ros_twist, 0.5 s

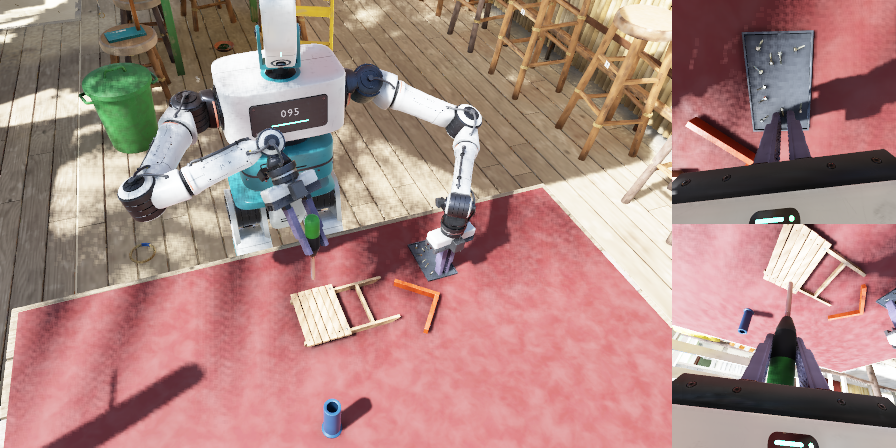R 464 -31 289, 60 22 -77, -34 94 0, 35. L 431 365 15, 0 0 -100, -13 99 0, 11. Base. Camera 1231 -249 1186, -66 23 -72, 32 95 1

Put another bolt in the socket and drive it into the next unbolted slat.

right_twist: {linear: {x: 0.000, y: 0.000, z: 0.000}, angular: {x: 0.00, y: 0.00, z: 0.00}}
right_gripper: {position: 0.000}
left_twist: {linear: {x: -0.001, y: -0.001, z: 0.018}, angular: {x: 0.00, y: 0.00, z: 0.00}}
left_gripper: {position: 0.000}
cmd_vel: {linear: {x: 0.000, y: 0.000}, angular: {z: 0.000}}
